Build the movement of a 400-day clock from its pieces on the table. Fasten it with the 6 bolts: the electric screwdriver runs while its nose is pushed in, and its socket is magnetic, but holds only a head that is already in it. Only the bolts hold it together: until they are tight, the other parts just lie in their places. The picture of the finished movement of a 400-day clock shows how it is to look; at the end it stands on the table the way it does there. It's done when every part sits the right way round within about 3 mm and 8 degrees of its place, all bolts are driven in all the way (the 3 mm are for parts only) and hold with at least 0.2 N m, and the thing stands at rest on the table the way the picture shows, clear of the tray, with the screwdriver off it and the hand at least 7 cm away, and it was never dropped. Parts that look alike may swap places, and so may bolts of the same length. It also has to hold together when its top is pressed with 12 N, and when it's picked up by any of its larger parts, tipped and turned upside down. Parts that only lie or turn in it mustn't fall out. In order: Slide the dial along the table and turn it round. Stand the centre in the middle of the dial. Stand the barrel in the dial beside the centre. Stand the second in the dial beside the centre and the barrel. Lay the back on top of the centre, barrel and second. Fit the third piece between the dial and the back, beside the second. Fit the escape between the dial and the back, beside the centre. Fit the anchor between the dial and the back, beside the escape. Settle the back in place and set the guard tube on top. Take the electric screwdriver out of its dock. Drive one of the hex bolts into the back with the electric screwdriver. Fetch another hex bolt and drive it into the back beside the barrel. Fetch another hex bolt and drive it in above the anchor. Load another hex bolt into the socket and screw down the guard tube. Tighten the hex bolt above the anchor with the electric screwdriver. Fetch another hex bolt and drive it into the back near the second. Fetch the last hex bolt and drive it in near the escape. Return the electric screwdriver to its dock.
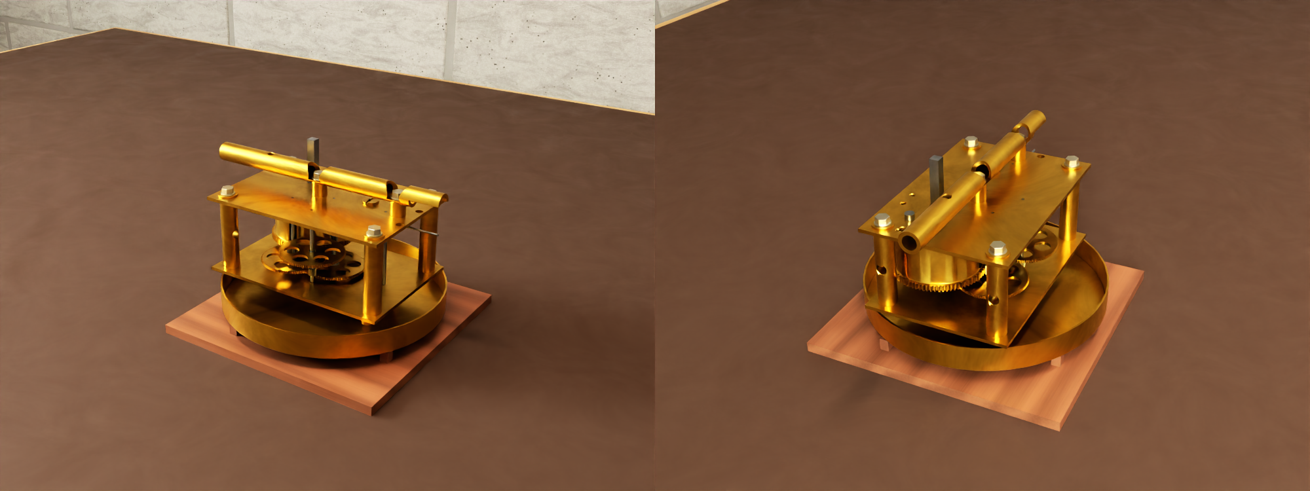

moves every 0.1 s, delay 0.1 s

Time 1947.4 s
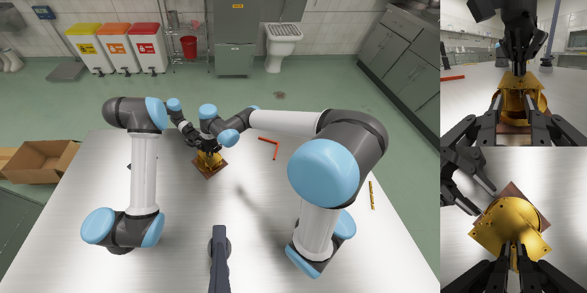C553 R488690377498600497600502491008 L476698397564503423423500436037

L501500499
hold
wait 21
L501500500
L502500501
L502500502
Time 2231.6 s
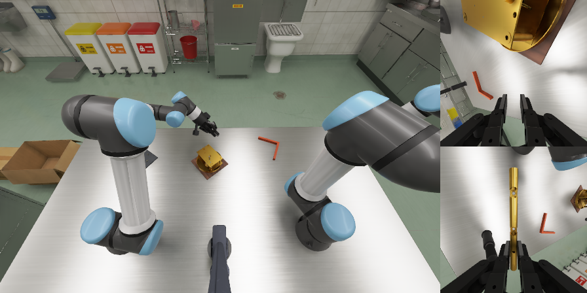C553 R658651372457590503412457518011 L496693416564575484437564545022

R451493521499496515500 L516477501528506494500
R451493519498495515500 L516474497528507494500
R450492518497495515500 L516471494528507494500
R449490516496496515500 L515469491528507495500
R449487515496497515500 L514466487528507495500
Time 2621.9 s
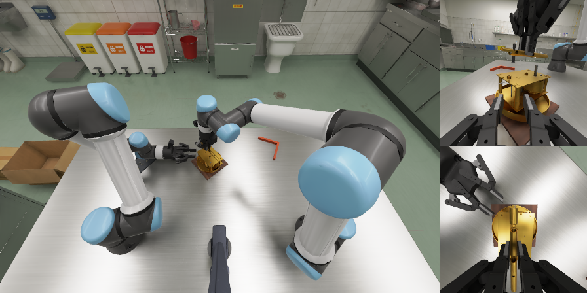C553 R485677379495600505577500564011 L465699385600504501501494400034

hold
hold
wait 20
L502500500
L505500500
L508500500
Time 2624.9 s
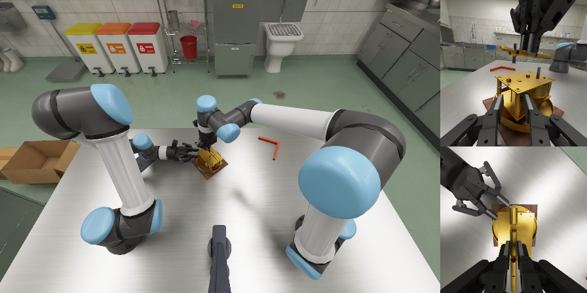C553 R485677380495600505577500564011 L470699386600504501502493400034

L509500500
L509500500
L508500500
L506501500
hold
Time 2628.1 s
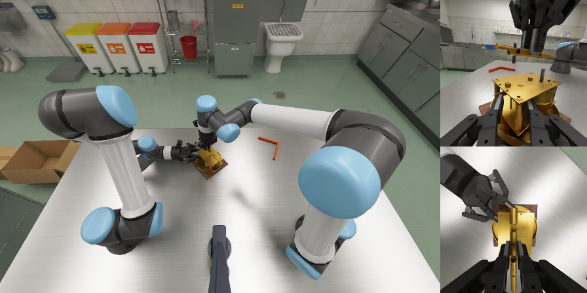C553 R485677379495600505577500564011 L476699386600504501501493400034

hold
L501501501
hold
L501500500
hold
hold
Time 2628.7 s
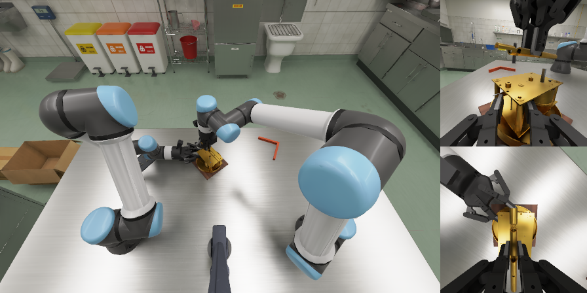C553 R485677379495600505577500564011 L476699386600504501501493400034

L501500500
hold
L501500499
hold
hold
L501500500
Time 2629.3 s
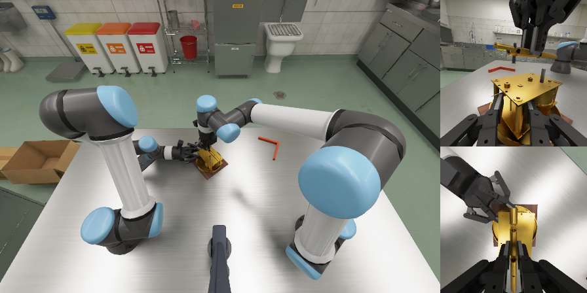C553 R485677379495600505577500564011 L477699385600504501501493400034

hold
L500500499
L500500499
hold
L501500499
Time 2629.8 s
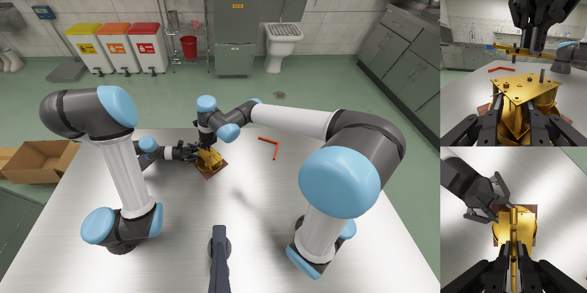C553 R485677379495600505577500564011 L477699385600504501501493400034

hold
L501500499
L501500500
hold
hold
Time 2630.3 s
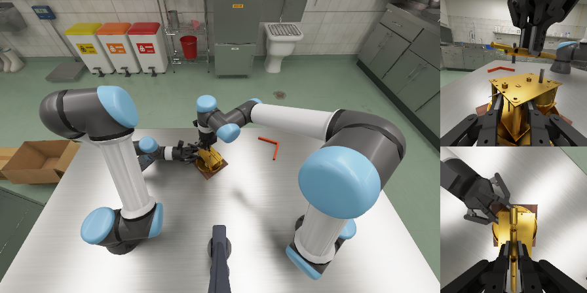C553 R485677379495600505577500564011 L477699385600504501501493400034

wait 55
L499500500
L497499500
L495499500
L495500500
L497500500
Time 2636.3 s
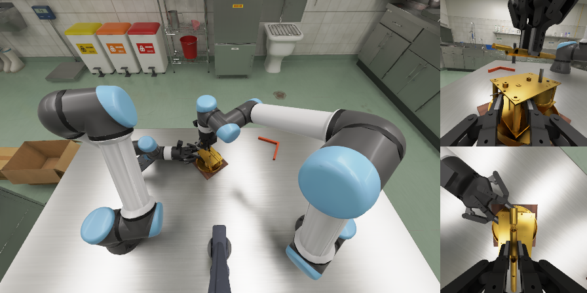C553 R485677379495600505577500564011 L476699385600504501501493400034

hold
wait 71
L499500500
L496500500
L491500500
L484500500
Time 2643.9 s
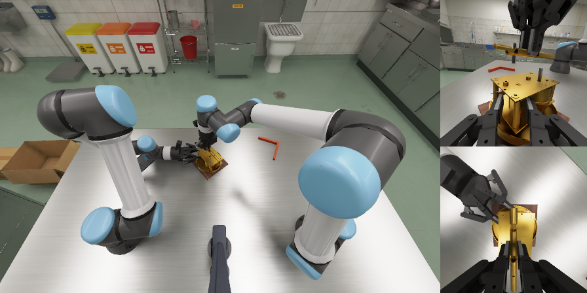C553 R485677379495600505577500564011 L475699385600504501501493400034

L479500501
L478499502501504500500
L481498502502508501500
L487496504503513503500
L494495506504517503484
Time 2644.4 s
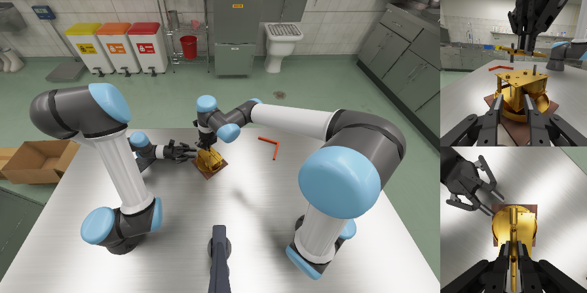C553 R485677379495600505577500564011 L464699386600505496497495400034

L498494507504518503500
L500494508504518504500
L503494510503518504500
L506495512502519504500
L507495512502519504500
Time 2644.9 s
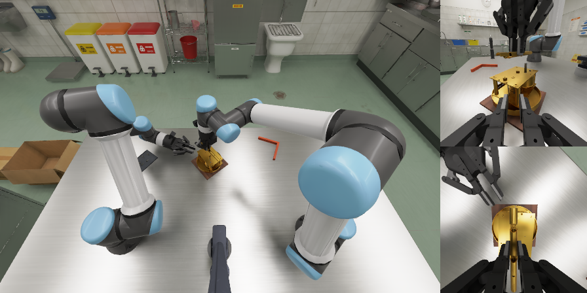C553 R485677380495600505577500564011 L463696390593513466466500406018

L508495512502518504500
L509494511502518504500
L511493509502518503500
L514492507502518503500
L517492504502518502500
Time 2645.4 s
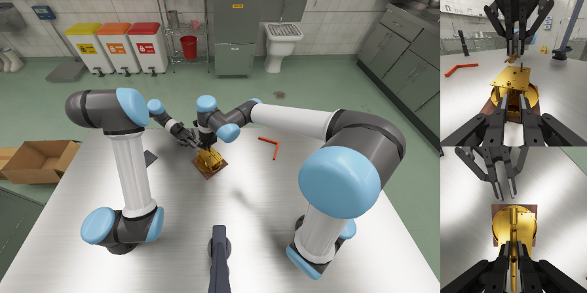C553 R485677379495600505577500564011 L468693396575522438436500423018

L516494499502514501500
L514497494501508501500
L510500493
L507501493
L503501496
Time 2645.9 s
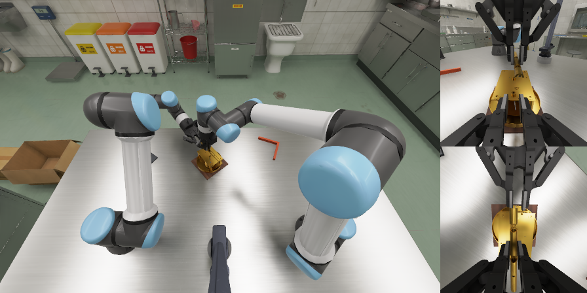C553 R485677380495600505577500564011 L475690395560526424422499438018

hold
hold
hold
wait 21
L502500498
L503501496
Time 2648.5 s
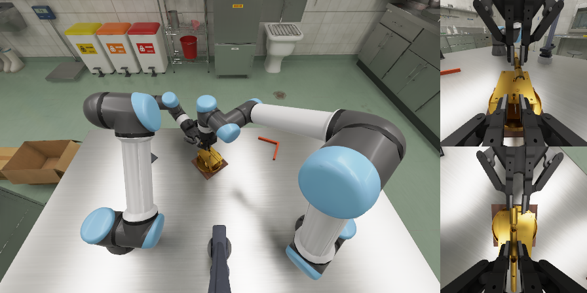C553 R485677379495600505577500564011 L476690394560526424422499438018

L504501495
L504500495501500499500
L504500495
L504500496
L503500496
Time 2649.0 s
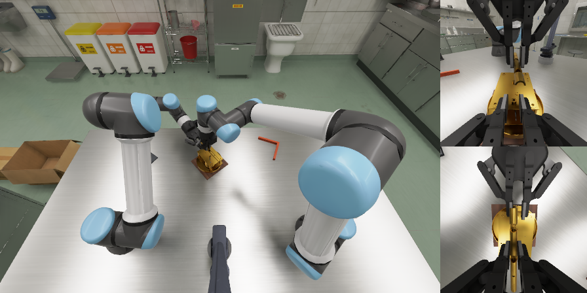C553 R485677379495600505577500564011 L478691391560526425422501438018

L502500497
L501500499
hold
hold
hold
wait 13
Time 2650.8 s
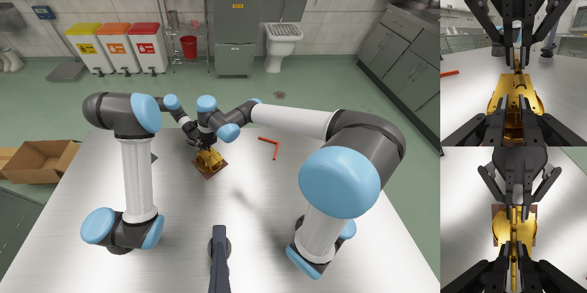C553 R485677379495600505577500564011 L479691390560526425422501438018

hold
hold
hold
hold
hold
L500500500500500500482
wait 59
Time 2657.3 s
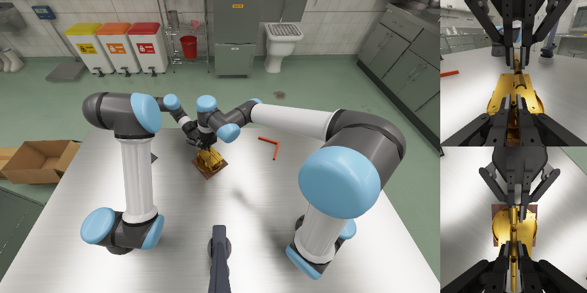C553 R485677379495600505577500564011 L479691390560526425422501438009

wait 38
L499500499500499500500
hold
L499500499500499500500
L500500500500499500500
L500500500
L500500499500499500500
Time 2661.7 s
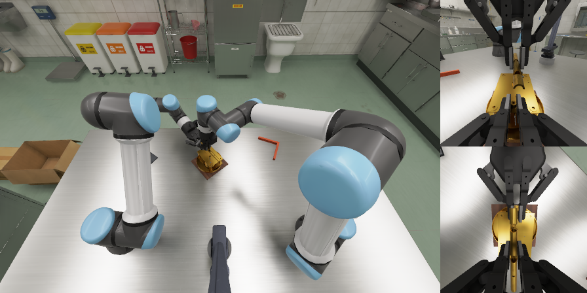C553 R485677379495600505577500564011 L479691390562526425423500436009

L499500498500498500500
hold
L499500499500499500500
L499500499500499500500
L498500499
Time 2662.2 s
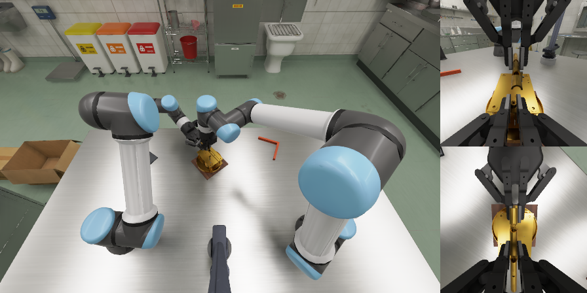C553 R485677379495600505577500564011 L478690389563526427424500435009

L499500500500499500500
hold
L500500500
hold
hold
hold
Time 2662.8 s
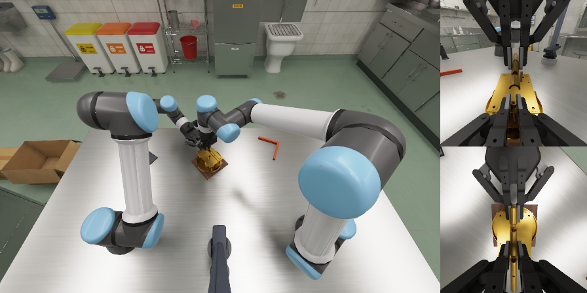C553 R485677379495600505577500564011 L478690389564526428425500434009

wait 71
L500500500500499500500
hold
hold
hold
hold
hold
hold
hold
hold
hold
hold
hold
hold
hold
hold
hold
hold
hold
hold
hold
hold
hold
hold
hold
hold
hold
hold
hold
hold
hold
hold
hold
hold
hold
hold
hold
hold
hold
hold
hold
hold
hold
hold
hold
hold
hold
hold
hold
hold
L500500500500500500515
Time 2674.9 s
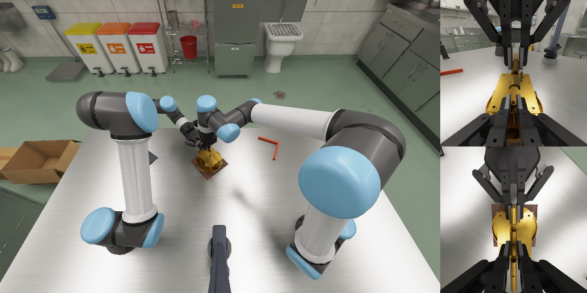C553 R485677379495600505577500564011 L478690389565526428426500433009

L500500500500500500507
hold
hold
hold
hold
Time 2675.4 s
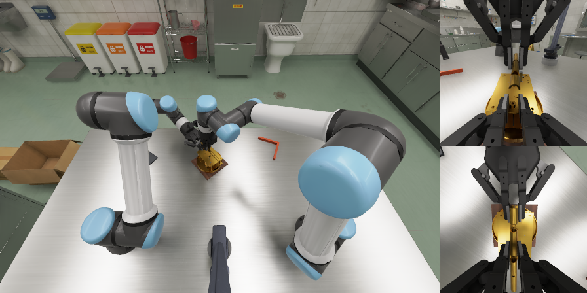C553 R485677379495600505577500564011 L478691389565526428426500433016

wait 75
L499498501
L497496504
L494496507
L492497509
L491497510
L490498511
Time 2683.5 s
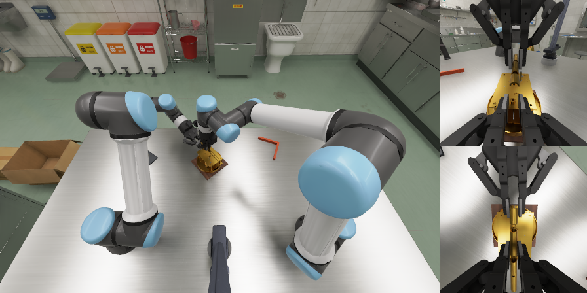C553 R485677379495600505577500564011 L476689392565526428426500433016

L491503510498501498500
L493508508496502497500
L495512507495502496500
L497513507495502495500
L498514505494502495500
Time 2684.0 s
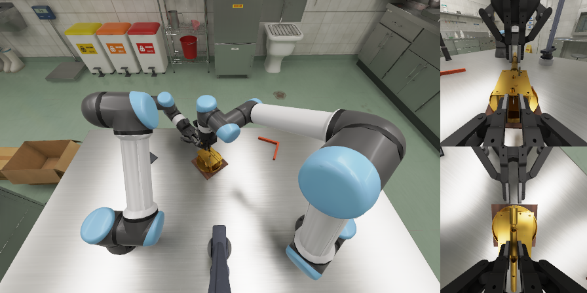C553 R485677379495600505577500564011 L472691396564522426425500434016

L497514504493501494500
L497513502493501494500
L498511501494500495500
L499506501496500497500
hold
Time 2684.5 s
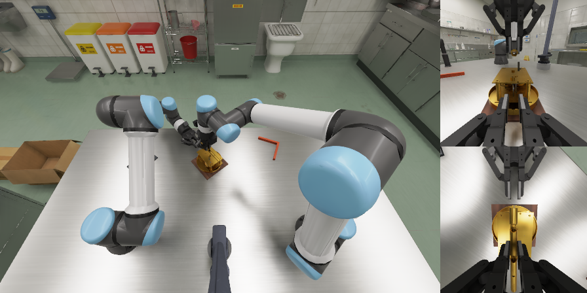C553 R485677379495600505577500564011 L470698399564506423423500436016

L500500500
hold
hold
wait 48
R506501499
R517503498
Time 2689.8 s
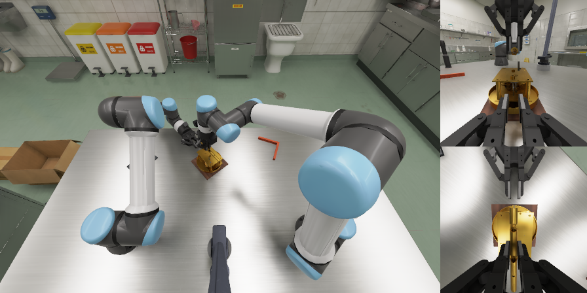C553 R485677379495600505577500564011 L470699399564504423423500436016

R530505498500500499500
R542507498
R548507497
R548507496500500498500
R547511495
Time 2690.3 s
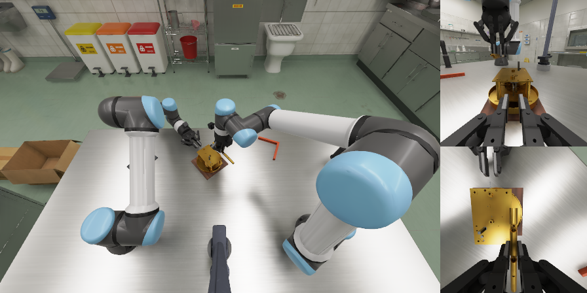C553 R505681378496600506577500564011 L470699399564504423423500436016

R545519495500500497500
R535530496
R520543497
R507545499
R502539500
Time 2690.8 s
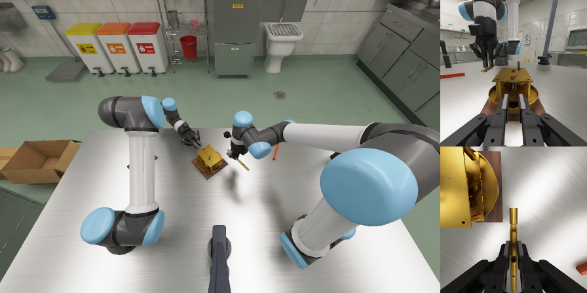C553 R523697376499600505577498564011 L470699399564504423423500436016

R500529500
R499522499
R499514499 L500500500
R499510499
R500507499
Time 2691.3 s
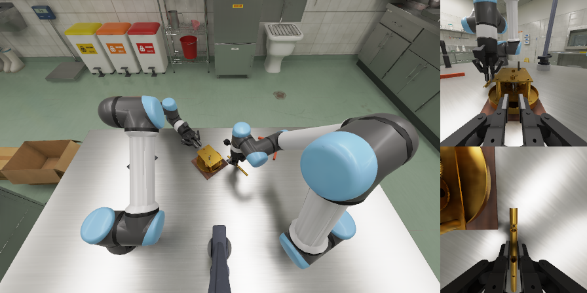C553 R523709376499600506577497564011 L470699399564504423423500436016

hold
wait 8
R500501500
R500502500
R500503499
R500500500
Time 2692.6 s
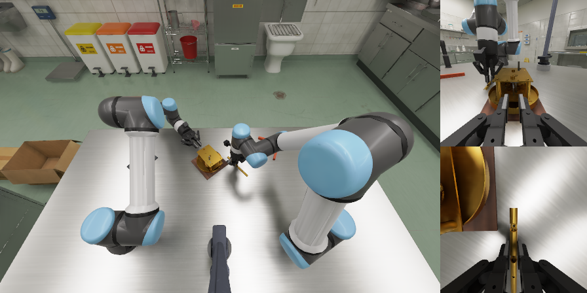C553 R523711376499600506577497564011 L470699399564504423423500436016

hold
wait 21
R500500500500500500514
R500500500500500500511
hold
hold
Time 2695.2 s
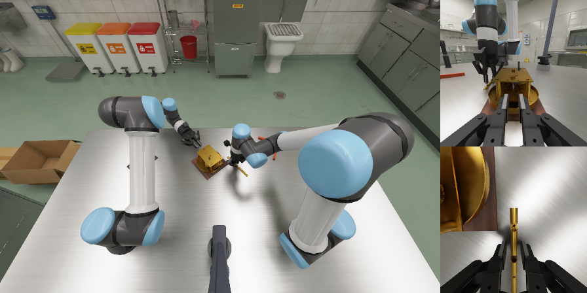C553 R523711376499600506577498564021 L470699399564504423423500436016

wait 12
R500499500
R500491499
R500481499
R497469501500502500500
R492461504499505500503
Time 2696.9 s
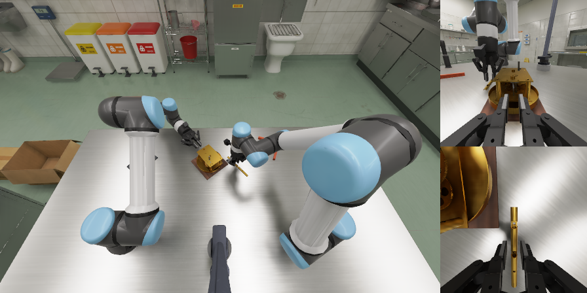C553 R523707375498600506577497564022 L470699399564504423423500436016

R483458506499511500503
R475461508499516500496
R470463507498520501500
R469465504498521501500
R465469501498523501500
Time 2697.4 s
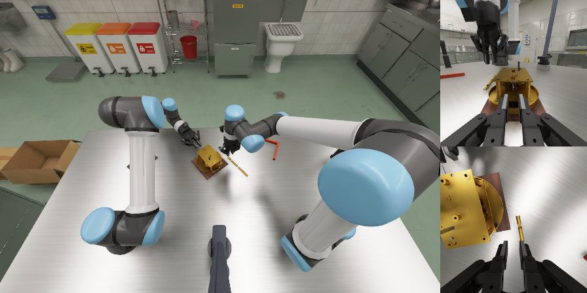C553 R513686378499600505590499544019 L470699399564504423423500436016

R462475499498525501500
R460484498498526500500
R462492496498525500500
R471504496498519501500
R483514498499511501500
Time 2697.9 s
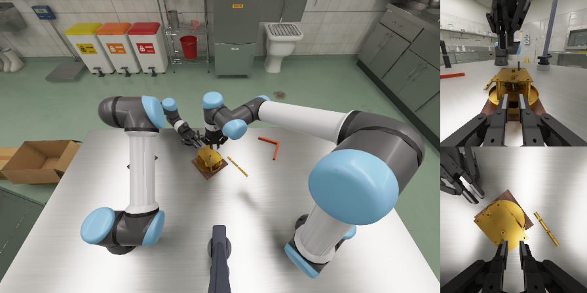C553 R493674378500600502600500500019 L470699399564504423423500436016

R493519500
R498515500
R500509500
hold
hold
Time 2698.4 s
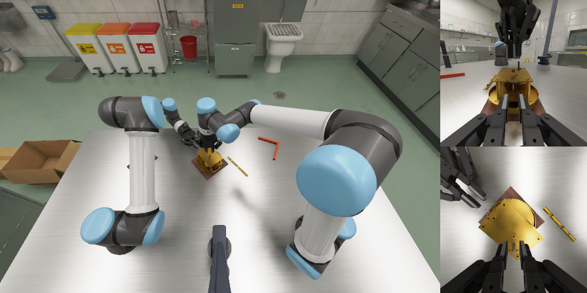C553 R488681377500600501599500490019 L470699399564504423423500436016

hold
hold
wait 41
R500503500
R500509500499501499500
R500514500498501499500
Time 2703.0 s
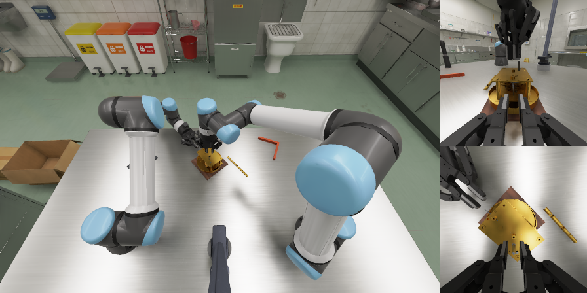C553 R488682377500600501599501490019 L470699399564504423423500436016

R500514500
R500512500
R500510500
R500508500
R500506500
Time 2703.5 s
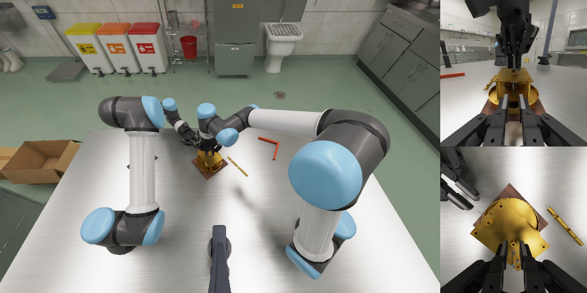C553 R488689377500600499599500489019 L470699399564504423423500436016

R500504500
hold
hold
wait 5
R500500500500500500480
hold
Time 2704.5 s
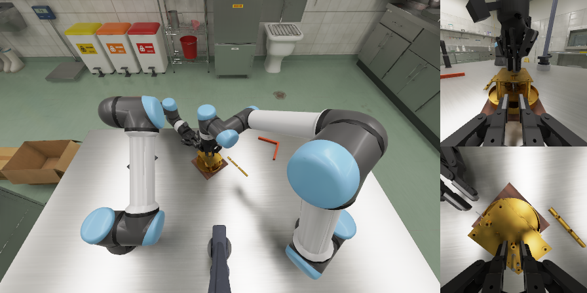C553 R488690377500600499599500489019 L470699399564504423423500436016

hold
hold
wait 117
R500500500500499500500
R500500499
R500500499500499500500
